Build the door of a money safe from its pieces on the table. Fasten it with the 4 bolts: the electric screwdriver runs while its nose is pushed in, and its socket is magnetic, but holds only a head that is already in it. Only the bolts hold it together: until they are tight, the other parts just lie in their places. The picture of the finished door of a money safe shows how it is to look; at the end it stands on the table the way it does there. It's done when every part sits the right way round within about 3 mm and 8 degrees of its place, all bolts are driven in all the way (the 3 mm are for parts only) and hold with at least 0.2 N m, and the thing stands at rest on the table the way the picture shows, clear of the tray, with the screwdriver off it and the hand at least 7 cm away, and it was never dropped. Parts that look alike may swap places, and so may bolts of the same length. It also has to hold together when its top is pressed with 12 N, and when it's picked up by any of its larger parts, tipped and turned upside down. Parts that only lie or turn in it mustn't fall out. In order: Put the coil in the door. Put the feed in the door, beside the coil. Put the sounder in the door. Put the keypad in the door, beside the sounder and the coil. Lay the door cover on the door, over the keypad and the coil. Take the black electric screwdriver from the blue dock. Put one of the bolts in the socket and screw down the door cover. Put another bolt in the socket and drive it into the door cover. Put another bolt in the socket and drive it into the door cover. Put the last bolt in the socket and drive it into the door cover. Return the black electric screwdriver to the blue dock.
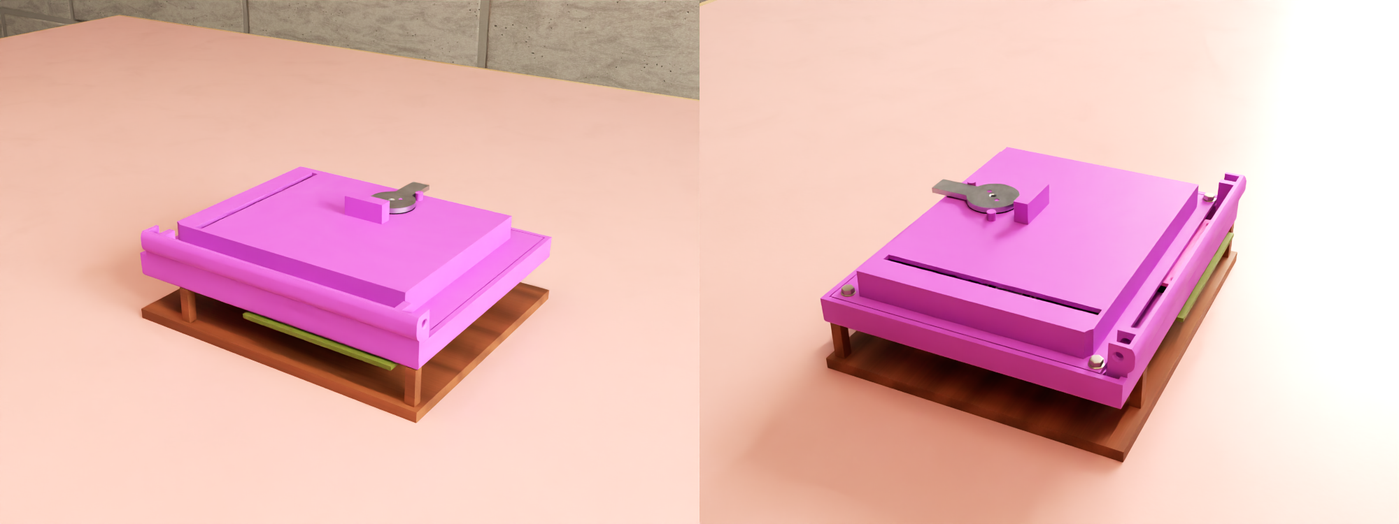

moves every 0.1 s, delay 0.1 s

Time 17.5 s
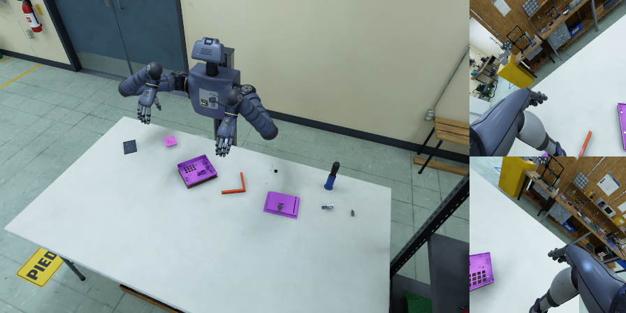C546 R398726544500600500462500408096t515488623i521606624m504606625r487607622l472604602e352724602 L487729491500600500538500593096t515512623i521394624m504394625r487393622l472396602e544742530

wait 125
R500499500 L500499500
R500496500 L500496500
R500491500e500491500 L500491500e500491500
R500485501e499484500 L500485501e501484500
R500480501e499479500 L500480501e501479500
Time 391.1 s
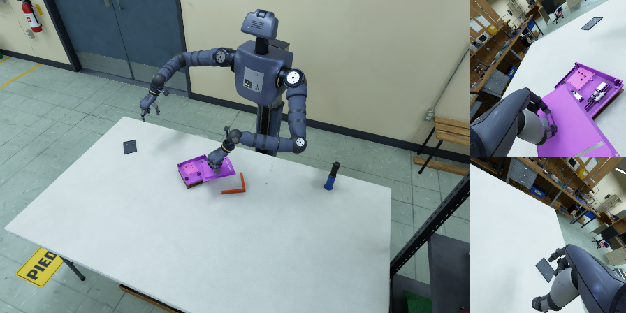C546 R379763589500600500421500439053t515500624i515593625m507543574r490540566l479539559e418723682 L473784509501600500596499528010t516470624i516435625m506455563r490457556l478458551e578748511

L471503513500495501500
L467507515500494501500
L465511515500493500500
L469511513500494500500e469502512
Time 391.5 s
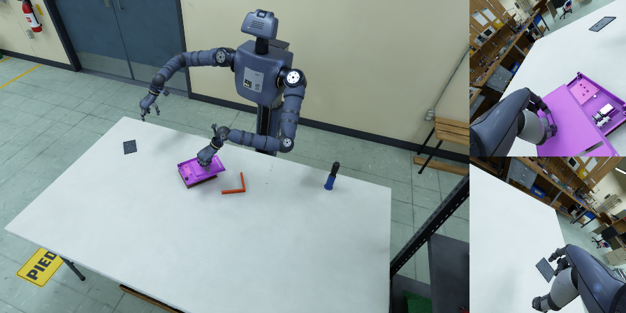C546 R379763589500600500421500439053t515500624i515593625m507543574r490540566l479539559e418723682 L459787516501600501593499537010t516470624i516435625m506455563r490457556l478458551e563751516

L474512511499495500500
L475515511499495501500
L479517510500496501500t500489497
L488517505500498500500
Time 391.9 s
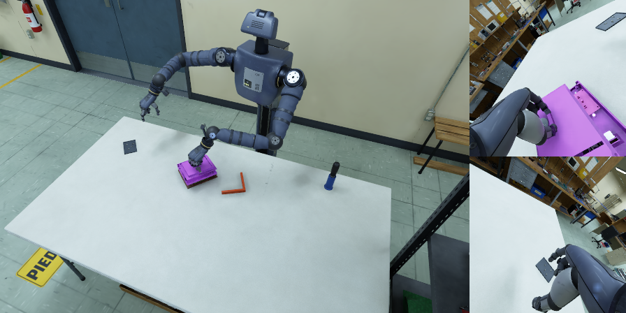C546 R379763589500600500421500439053t515500624i515593625m507543574r490540566l479539559e418723682 L447794521501600501589499545010t516470624i516435625m506455563r490457556l478458551e548753523

L496513502
L500506500
Lt501489497
hold
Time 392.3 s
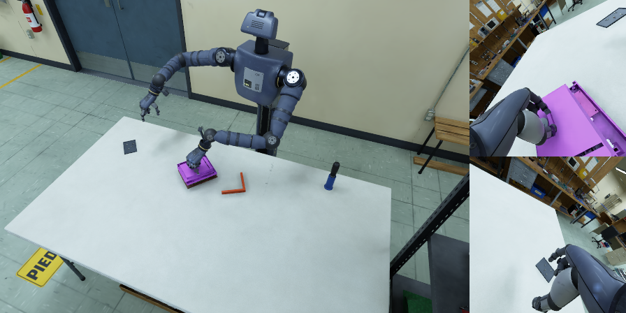C546 R379763589500600500421500439053t515500624i515593625m507543574r490540566l479539559e418723682 L445798522501600501589498545010t515470624i516435625m506455563r490457556l478458551e547754525

hold
hold
hold
hold
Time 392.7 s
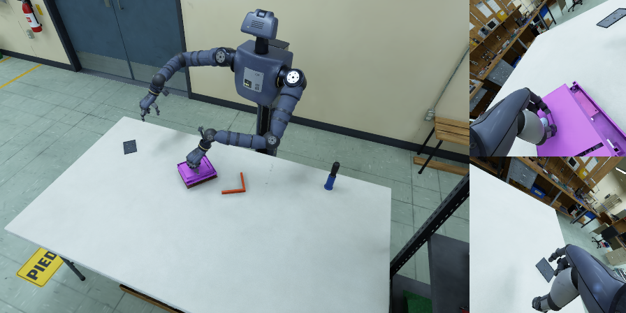C546 R379763589500600500421500439053t515500624i515593625m507543574r490540566l479539559e418723682 L445797522501600501589499545010t515470624i516435625m506455563r490457556l478458551e547754525

hold
hold
hold
hold
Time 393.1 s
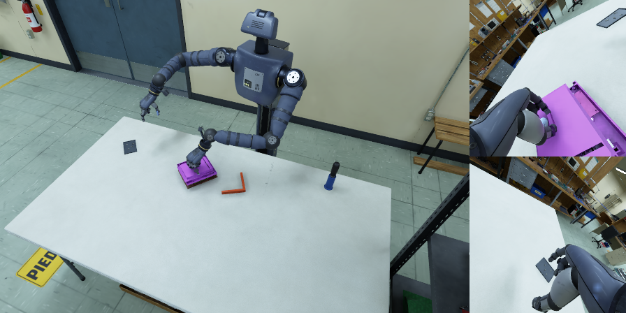C546 R379763589500600500421500439053t515500624i515593625m507543574r490540566l479539559e418723682 L445797522501600501589499545010t515470624i516435625m506455563r490457556l478458551e547754525

hold
hold
hold
hold
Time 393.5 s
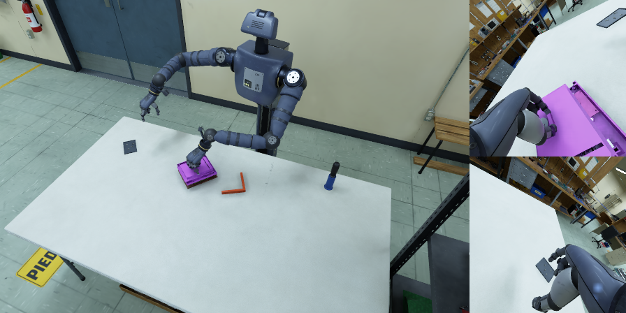C546 R379763589500600500421500439053t515500624i515593625m507543574r490540566l479539559e418723682 L445797522501600501589499545010t515470624i516435625m506455563r490457556l478458551e547754525

hold
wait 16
Lt502489497
hold
hold
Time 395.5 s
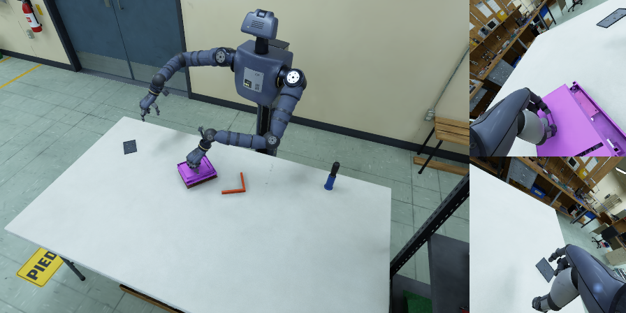C546 R379763589500600500421500439053t515500624i515593625m507543574r490540566l479539559e418723682 L445797522501600501589499545010t516470624i516435625m506455563r490457556l478458551e547754525

hold
hold
Lt500489497
hold
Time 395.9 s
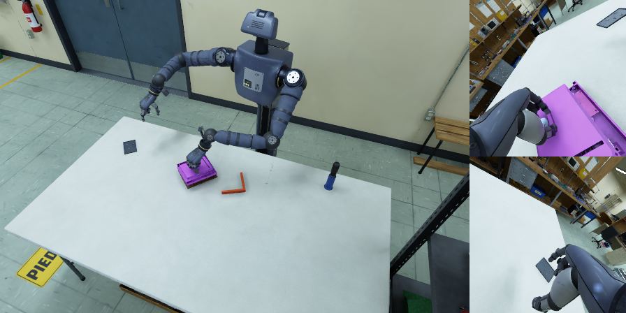C546 R379763589500600500421500439053t515500624i515593625m507543574r490540566l479539559e418723682 L445797522501600501589499545010t516470624i516435625m506455563r490457556l478458551e547754525

hold
hold
hold
L501501501
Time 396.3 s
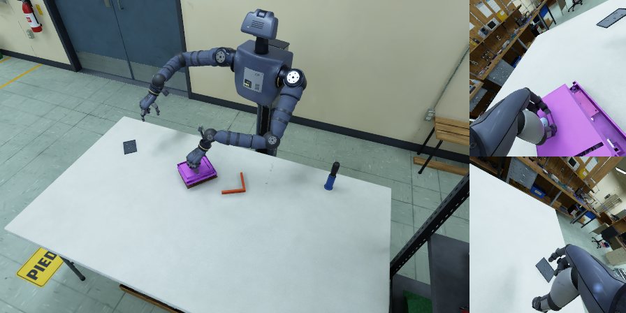C546 R379763589500600500421500439053t515500624i515593625m507543574r490540566l479539559e418723682 L445797522501600501589499545010t515470624i516435625m506455563r490457556l478458551e547754525

L503503505503499502500
L504505508506499503500
L504507508506499503500
L503508507504499503500
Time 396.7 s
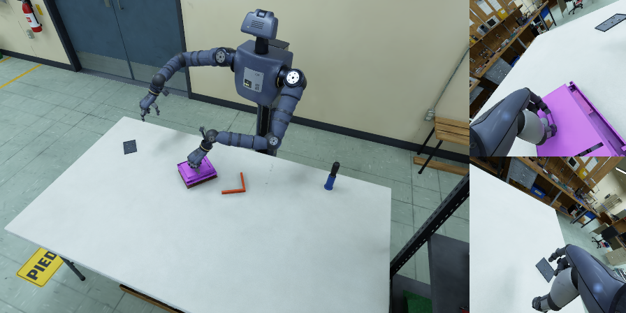C546 R379763589500600500421500439053t515500624i515593625m507543574r490540566l479539559e418723682 L446799524498600506589499546010t515470624i516435625m506455563r490457556l478458551e549756525

L502509504
L501510501
L500507500
L499504501
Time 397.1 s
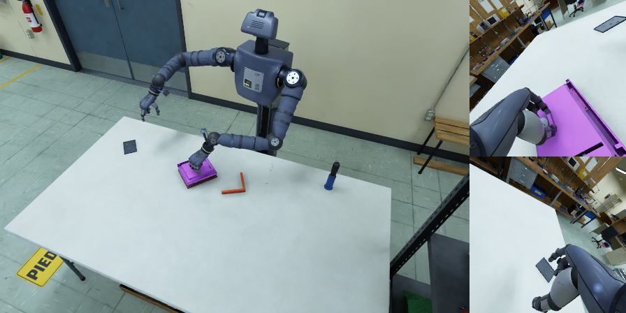C546 R379763589500600500421500439053t515500624i515593625m507543574r490540566l479539559e418723682 L447803525496600509588499547010t515470624i516435625m506455563r490457556l478458551e551758527

L499502500500499500500
L499501499500498500500
hold
L501501500
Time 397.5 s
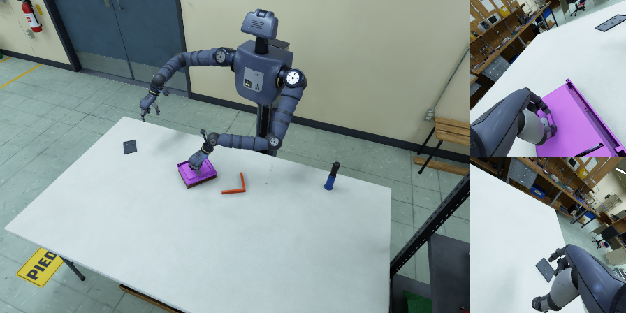C546 R379763589500600500421500439053t515500624i515593625m507543574r490540566l479539559e418723682 L447804525496600509588499548010t515470624i516435625m506455563r490457556l478458551e551759528

L502501500500501500500
L502501501500502500500
L502501502500503500500
L501501502501503500500
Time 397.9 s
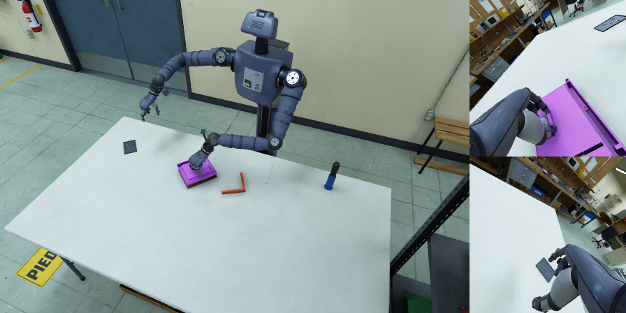C546 R379763589500600500421500439053t515500624i515593625m507543574r490540566l479539559e418723682 L447804526496600509589499547010t515470624i516435625m506455563r490457556l478458551e551759527

L499500501
L499500500
L498500499500499500500
L498499499500497500500
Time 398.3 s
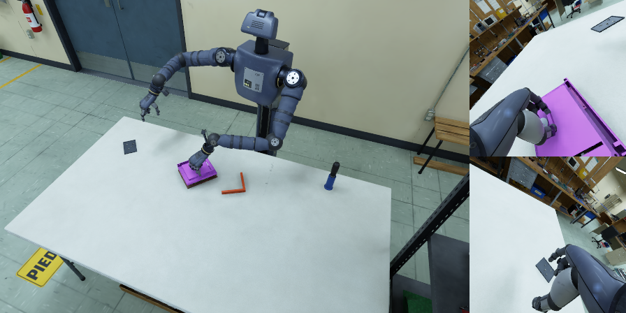C546 R379763589500600500421500439053t515500624i515593625m507543574r490540566l479539559e418723682 L447805526496599509589499545010t515470624i516435625m506455563r490457556l478458551e552759527

L500499498500496500500t502488497
L501500499499496500500i501510497
hold
L501501501500501500500
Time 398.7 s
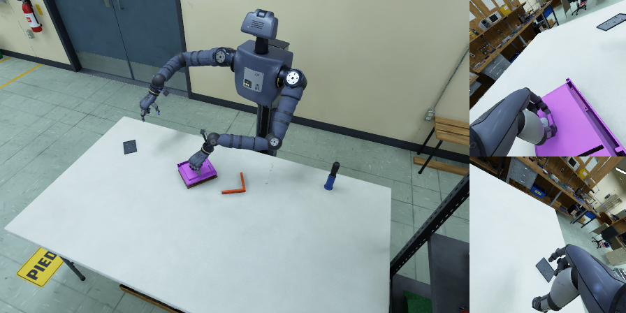C546 R379763589500600500421500439053t515500624i515593625m507543574r490540566l479539559e418723682 L447805526496600509587499550010t515471624i516435625m506455563r490457556l478458551e551759528

L501500501500504500500
L501500501500505500500
L500500501t501489497i502511498
L500500500i502511497
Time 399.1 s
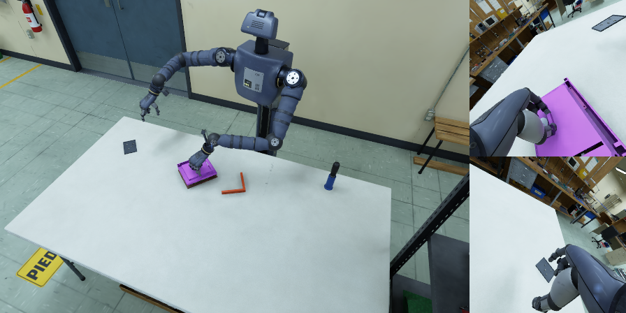C546 R379763589500600500421500439053t515500624i515593625m507543574r490540566l479539559e418723682 L447805526496600509589499545008t516468624i515436625m506455562r489456555l478458551e552759527

L500500500500498500500
L500501500500497500500
hold
Li501510497
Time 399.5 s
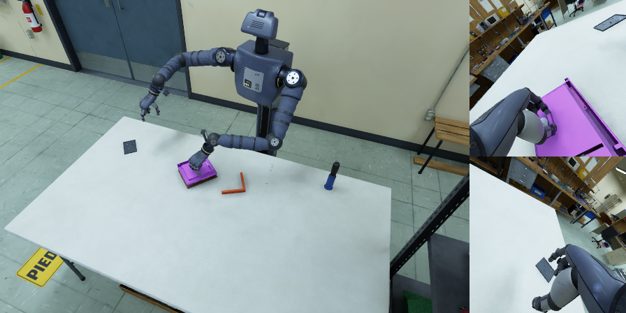C546 R379763589500600500421500439053t515500624i515593625m507543574r490540566l479539559e418723682 L447805526496600509588499547008t515469624i515436625m506455562r489456555l478458551e551759528

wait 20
Lt501489496
hold
hold
hold
Lt500489497
hold
hold
hold
hold
hold
hold
hold
hold
hold
hold
hold
hold
hold
hold
hold
hold
Lt500493498i501507498
L500500500t500498500i500502500
L500499500t500501500i500499500
L500498500t500502500i500498500
Lt500503500i500497500
Lt500506500i500495500m500500501r500501501l500500501
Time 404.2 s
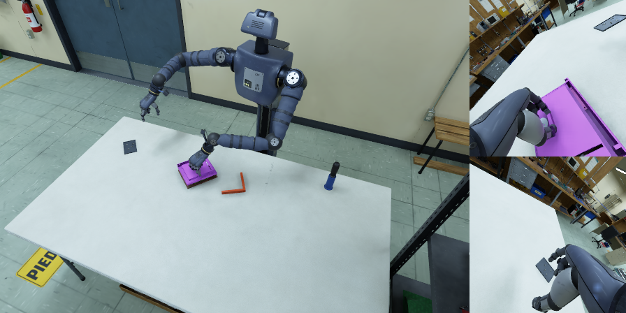C546 R379763589500600500421500439053t515500624i515593625m507543574r490540566l479539559e418723682 L447804526496600509588499547012t515472624i515434625m506455562r489456555l478458551e551759528

L500499500t500508500i500493500m500501505r500502504l500502504
Lt500507500m500501506r501503505l500501503
Li500496500m500500506r501503507l501502506
Lm500500506r500501506
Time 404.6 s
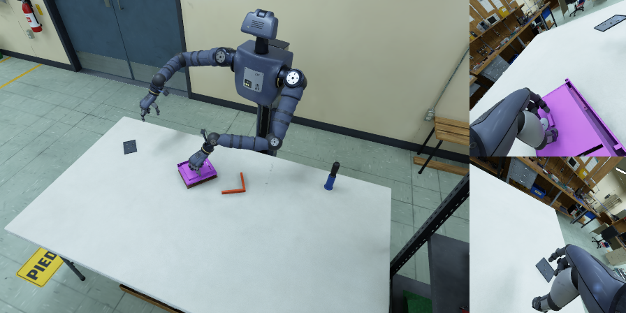C546 R379763589500600500421500439053t515500624i515593625m507543574r490540566l479539559e418723682 L447804526496600509588499547022t515479624i515427625m506456568r490459560l478460554e551759528

Lm500500505r500500505l500501504
hold
Lt500501500m500500502l500500501
hold
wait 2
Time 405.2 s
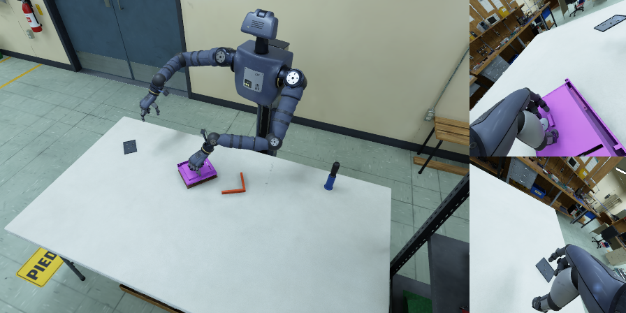C546 R379763589500600500421500439053t515500624i515593625m507543574r490540566l479539559e418723682 L447804526496600509588499547025t515481624i515426625m506456574r490460566l479461559e551759528

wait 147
L500494500
L500487500e499494494
L500481500
L500476500
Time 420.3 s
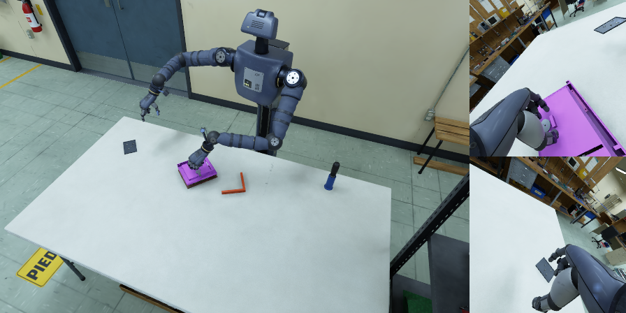C546 R379763589500600500421500439053t515500624i515593625m507543574r490540566l479539559e418723682 L447801526496600509588499547025t515481624i515426625m506456574r490460566l479461559e551758527

L500478500
L500483500
L500490500
hold
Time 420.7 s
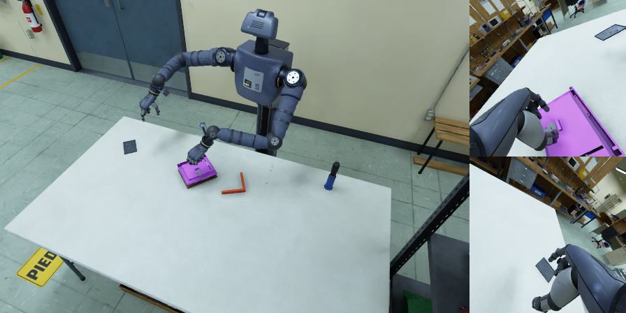C546 R379763589500600500421500439053t515500624i515593625m507543574r490540566l479539559e418723682 L447792526496600509588499547025t515481624i515426625m506456574r490460566l479461559e550755524

hold
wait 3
Lt509496501i501499499m500500502
Lt535479496i503499494m499496511r499499506l500500502
Lt550459482i505497488m498484525r498492517l498498510
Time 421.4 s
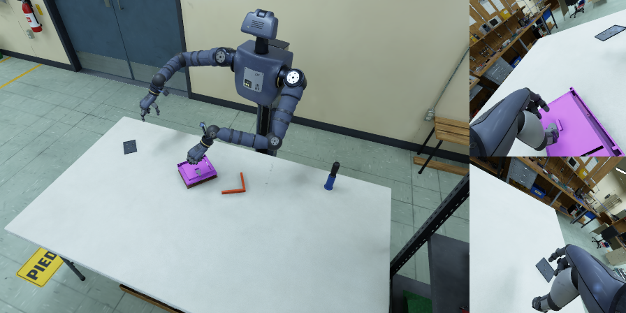C546 R379763589500600500421500439053t515500624i515593625m507543574r490540566l479539559e418723682 L447792526496600509588499547023t521479625i516426624m506456576r490460566l479461559e550755524

Lt542442465i506495486m498470530r498480530l493489521
Lt515443459i504494489m499467523r498470530l491478524
Lt497462470i503495495r499474519l490475520
Lt494484487i501498496m501487504r499485508l494484508
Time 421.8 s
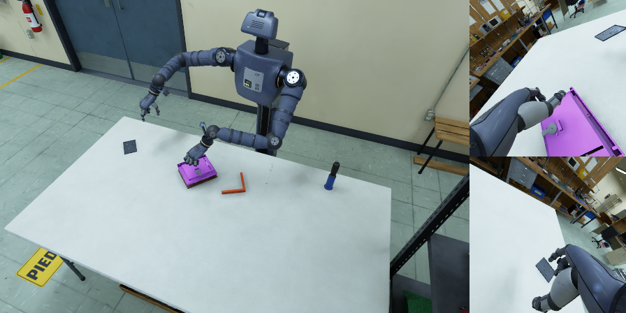C546 R379763589500600500421500439053t515500624i515593625m507543574r490540566l479539559e418723682 L447792526496600509588499547000t572422593i522422609m504429607r488442597l474450581e550755524

Lt497494496r499490503l498491504
Lt498499501l499497501
hold
hold
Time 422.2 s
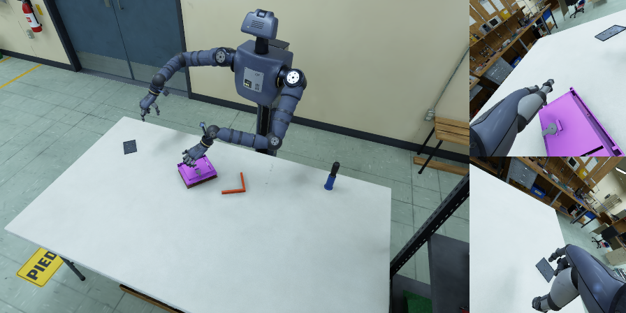C546 R379763589500600500421500439053t515500624i515593625m507543574r490540566l479539559e418723682 L447792526496600509588499547000t566404579i523420605m505416611r487423605l468432591e550755524

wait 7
L501498500
L507491499501499500500
L514482498502498501500
L521472497504496502500
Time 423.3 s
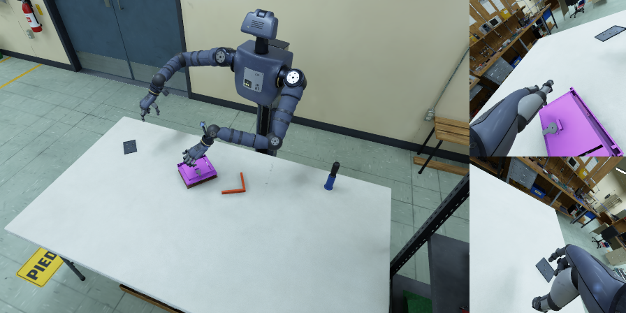C546 R379763589500600500421500439053t515500624i515593625m507543574r490540566l479539559e418723682 L449789526496599510588499548000t564405580i523420605m505416611r487422605l468432591e553755523

L527465497505495503500
L531460496505495503500
L534459497506495503500e526492485
L536459496506494504500
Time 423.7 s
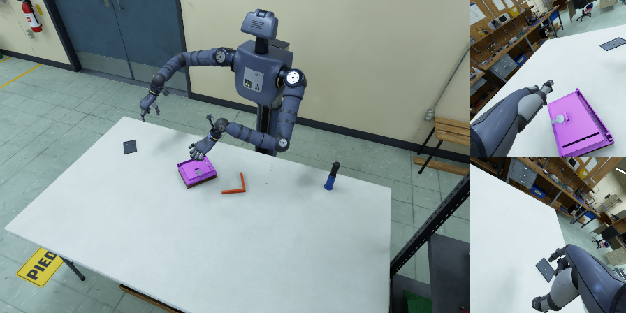C546 R379763589500600500421500439053t515500624i515593625m507543574r490540566l479539559e418723682 L460774524490598516584500554000t564405580i523420605m505416611r487422605l468432591e563753517

L538461496506494504500
L540464496507493504500
L541468495507493504500
L542477495507493505500
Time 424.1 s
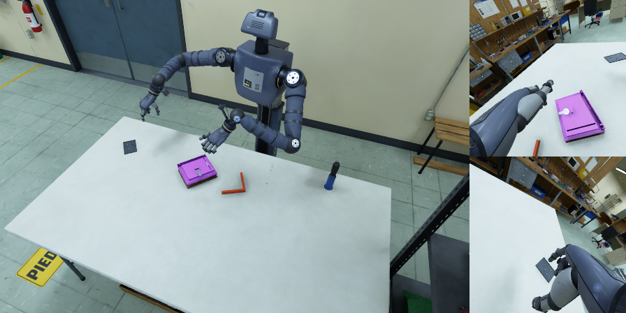C546 R379763589500600500421500439053t515500624i515593625m507543574r490540566l479539559e418723682 L475759523482596522579500562000t564405580i523420605m505416611r487422605l468432591e573751514

L542486496507493505500
L538494497506494504500
L535499498505495504500
L538501497505494505500
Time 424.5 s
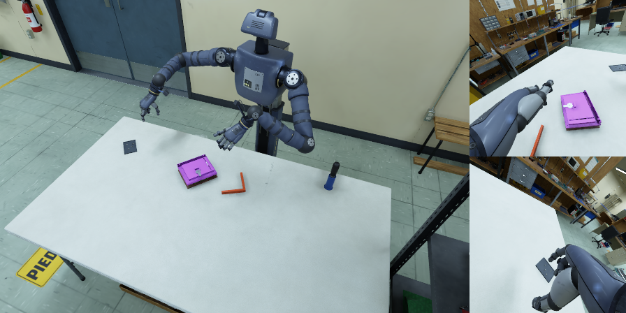C546 R379763589500600500421500439053t515500624i515593625m507543574r490540566l479539559e418723682 L494752521472591529571500570000t564405580i523420605m505416611r487422605l468432591e596751515

L542501497506493506500
L538501497505494505500
L532501496504494504500
L530501496504495504500
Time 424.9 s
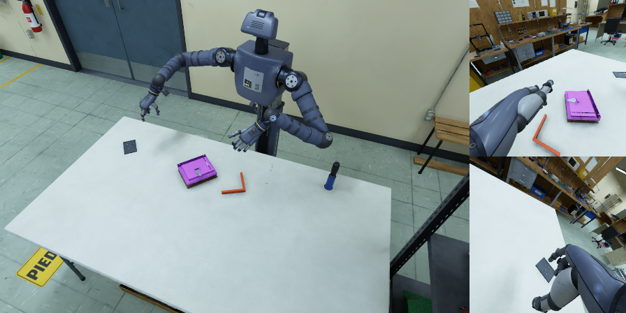C546 R379763589500600500421500439053t515500624i515593625m507543574r490540566l479539559e418723682 L508752520462587532565500576000t564405580i523420605m505416611r487422605l468432591e615748521

L531501496504495505500e553465520
L531501497504495505500
L530500498503495504500e536482529
L528500499503495504500e524506538
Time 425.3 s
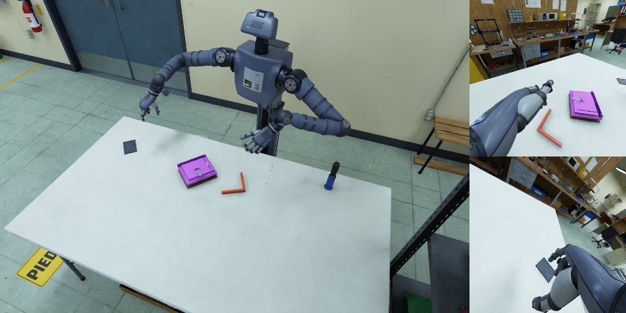C546 R379763589500600500421500439053t515500624i515593625m507543574r490540566l479539559e418723682 L521752518454582534559500581000t564405580i523420605m505416611r487422605l468432591e636735530

L532501498504495505500e519523552
L538501497504494506500
L541502496504493506500
L540503496504493506500
